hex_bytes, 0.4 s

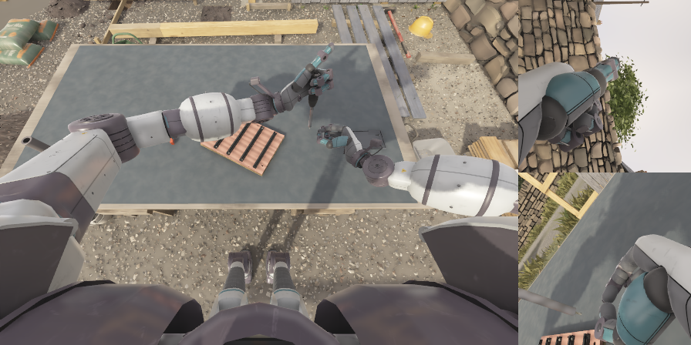R 223 604 408, -89 26 38, 44 31 84, 0, tips 24 47 133, 27 69 135, 9 54 87. L 210 367 410, 63 -54 -56, -66 0 -75, 0, tips 84 -118 98, 31 -44 81, 7 -42 72. Base. Head 0 68. Camera 726, 0 93 38, 100 0 0

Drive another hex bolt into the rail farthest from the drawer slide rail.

81A8E868A5B482CA69FFF8008008008008008007F480183C82E83179587479D850FFF800800800800800800800800800800800800800800
